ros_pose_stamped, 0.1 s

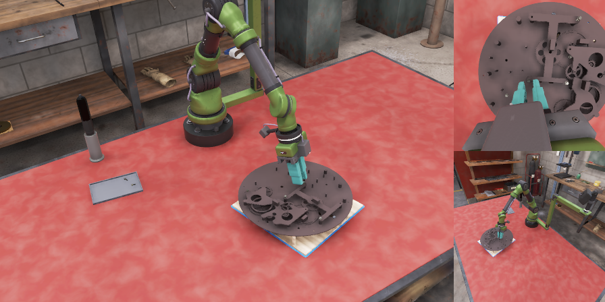R 432 57 72, 23 10 -97, 47 -88 2, 17. Camera 1238 -579 917, -72 37 -59, 50 87 -6
pose: {position: {x: 0.4322, y: 0.0574, z: 0.0717}, orientation: {x: -0.962, y: -0.240, z: -0.126, w: 0.021}}
gripper: {position: 0.0172}

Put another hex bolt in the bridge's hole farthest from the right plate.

pose: {position: {x: 0.4228, y: 0.0461, z: 0.0898}, orientation: {x: -0.973, y: -0.207, z: -0.105, w: 0.012}}
